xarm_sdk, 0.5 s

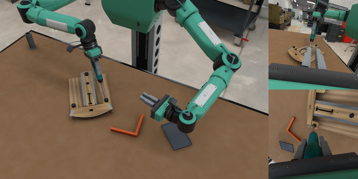R 522 52 216, 16 30 -94, -47 -81 -34, 34. L 576 328 228, -18 -98 -1, -98 18 1, 12. Base. Camera 1224 630 1034, -60 -33 -73, -47 88 0
right.set_servo_cartesian([521.9, 52.2, 215.7, -160.1, 0.4, -30.0])
right.set_gripper_position(264)
left.set_servo_cartesian([575.8, 327.6, 228.1, 135.3, -89.5, -55.6])
left.set_gripper_position(90)
base.move(0.0, 0.0, 0.0)

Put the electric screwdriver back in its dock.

right.set_servo_cartesian([541.9, 6.5, 234.6, -161.6, 0.5, -30.6])
right.set_gripper_position(9)
left.set_servo_cartesian([575.8, 327.5, 228.1, 137.2, -89.5, -57.6])
